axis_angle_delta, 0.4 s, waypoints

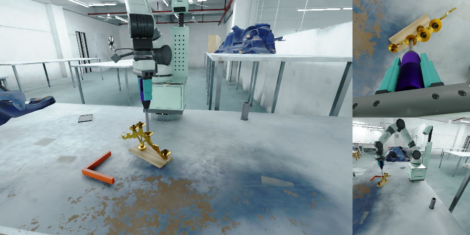R 450 27 252, 0 0 -100, -78 -63 0, 36. Camera 1032 231 401, -92 -14 -36, -15 99 0

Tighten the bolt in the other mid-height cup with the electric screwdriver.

position: 0.0 -0.1 -0.2; rotation: -0.04 0.02 -1.00 0.4; gripper: 2.6
